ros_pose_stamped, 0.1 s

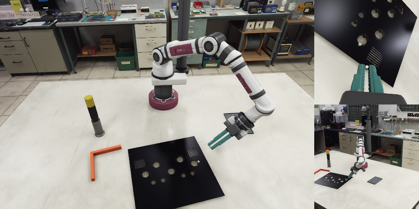R 390 181 68, 4 -64 -76, -72 -55 42, 6. Camera 883 -28 675, -78 -1 -62, 2 100 -3
pose: {position: {x: 0.3899, y: 0.1806, z: 0.0684}, orientation: {x: 0.868, y: -0.359, z: 0.153, w: 0.308}}
gripper: {position: 0.0061}

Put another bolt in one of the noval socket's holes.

pose: {position: {x: 0.4298, y: 0.1473, z: 0.0606}, orientation: {x: 0.800, y: -0.469, z: 0.233, w: 0.293}}
gripper: {position: 0.0001}
